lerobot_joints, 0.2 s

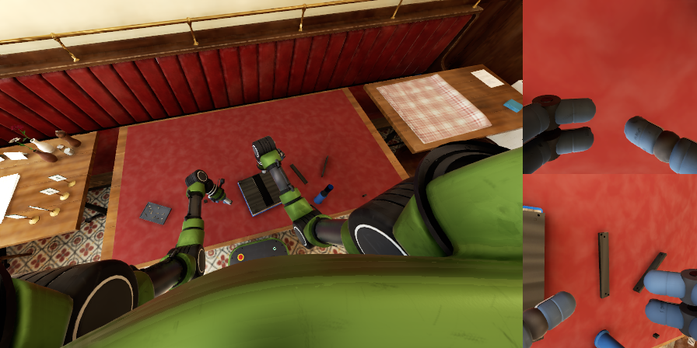R joints -15 5 100 0 -104 79, 518 -195 958, 29 -58 -76, 33 -69 65, 47, tips 0 -32 130, 12 31 131, -12 32 131. L joints -4 3 78 35 -102 61, 429 130 810, -1 -1 -100, -57 -82 2, 20, tips 0 19 130, 12 -18 130, -12 -18 130. Torso joints 752. Base. Camera 94 -14 1737, 43 -10 -90, -23 -97 0
{"right_j1.pos": -15.1, "right_j2.pos": 4.7, "right_j3.pos": 100.2, "right_j4.pos": -0.3, "right_j5.pos": -104.4, "right_j6.pos": 79.0, "right_grip.pos": 37, "right_thumb_x.pos": 0.0, "right_thumb_y.pos": -32.3, "right_thumb_z.pos": 130.1, "right_index_x.pos": 11.5, "right_index_y.pos": 31.3, "right_index_z.pos": 131.1, "right_middle_x.pos": -11.5, "right_middle_y.pos": 31.7, "right_middle_z.pos": 130.7, "left_j1.pos": -4.4, "left_j2.pos": 3.2, "left_j3.pos": 78.1, "left_j4.pos": 35.2, "left_j5.pos": -102.1, "left_j6.pos": 61.1, "left_grip.pos": 16, "left_thumb_x.pos": 0.0, "left_thumb_y.pos": 18.8, "left_thumb_z.pos": 129.5, "left_index_x.pos": 11.5, "left_index_y.pos": -18.0, "left_index_z.pos": 130.4, "left_middle_x.pos": -11.5, "left_middle_y.pos": -18.0, "left_middle_z.pos": 130.4, "t1.pos": 752.3, "forward.pos": 0.0, "left.pos": 0.0, "turn_left.pos": 0.0}

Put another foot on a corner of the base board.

{"right_j1.pos": -15.1, "right_j2.pos": 4.7, "right_j3.pos": 100.2, "right_j4.pos": -0.3, "right_j5.pos": -104.4, "right_j6.pos": 79.0, "right_grip.pos": 37, "right_thumb_x.pos": 0.0, "right_thumb_y.pos": -32.3, "right_thumb_z.pos": 130.2, "right_index_x.pos": 11.5, "right_index_y.pos": 31.0, "right_index_z.pos": 131.1, "right_middle_x.pos": -11.5, "right_middle_y.pos": 31.2, "right_middle_z.pos": 130.8, "left_j1.pos": 5.2, "left_j2.pos": 5.4, "left_j3.pos": 75.5, "left_j4.pos": 36.3, "left_j5.pos": -97.2, "left_j6.pos": 66.2, "left_grip.pos": 16, "left_thumb_x.pos": 0.0, "left_thumb_y.pos": 18.8, "left_thumb_z.pos": 129.6, "left_index_x.pos": 11.5, "left_index_y.pos": -18.0, "left_index_z.pos": 130.5, "left_middle_x.pos": -11.5, "left_middle_y.pos": -17.9, "left_middle_z.pos": 130.4, "t1.pos": 752.3, "forward.pos": 0.0, "left.pos": -0.1, "turn_left.pos": 0.0}
